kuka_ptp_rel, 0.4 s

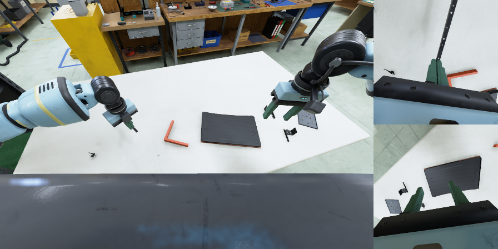R joints 141 62 -121 119 -79 80 -122, 419 -311 1021, 0 0 -100, 10 99 0, 60. L joints 92 51 -84 106 76 -84 102, 468 257 883, 0 -1 -100, 73 -68 1, 0. Torso joints 458. Base. Head 0 56. Camera 154 0 1361, 56 0 -83, 0 -100 0

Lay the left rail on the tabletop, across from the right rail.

R: PTP_REL {A1 0.02, A2 -0.06, A3 0.02, A4 0.06, A5 0.01, A6 0.01, A7 0.11}
L: PTP_REL {A1 -0.02, A2 0.08, A3 0.01, A4 0.04, A5 0.01, A6 0.04, A7 -0.05}
L: GRIP(4.8)
SET_base({forward 20.2, left -54.0, turn_left 0.00})
